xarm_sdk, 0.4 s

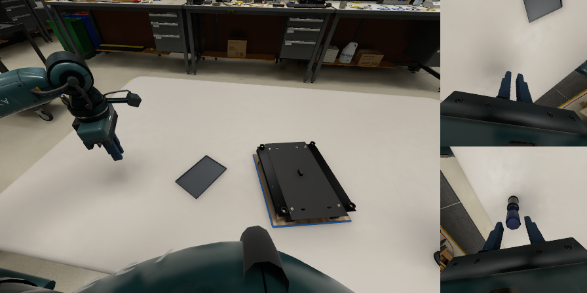R 310 -497 971, -1 1 -100, 100 -9 -1, 46. L 379 332 912, 1 0 -100, -91 -42 -1, 12. Base. Head 10 45. Camera 109 14 1257, 70 12 -71, 17 -98 0
right.set_servo_cartesian([309.5, -497.3, 970.5, -179.7, -0.3, 84.9])
right.set_gripper_position(353)
left.set_servo_cartesian([379.1, 332.2, 911.6, -179.7, -0.1, -65.0])
left.set_gripper_position(94)
base.move(0.0, 0.0, 0.0)
head.move(10.0, 45.1)

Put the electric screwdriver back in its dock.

right.set_servo_cartesian([308.6, -497.3, 1011.5, -179.5, -0.3, 84.9])
left.set_servo_cartesian([379.0, 332.1, 911.8, -179.7, -0.1, -65.0])
base.move(-0.1, -0.1, 0.0)
head.move(9.9, 45.2)
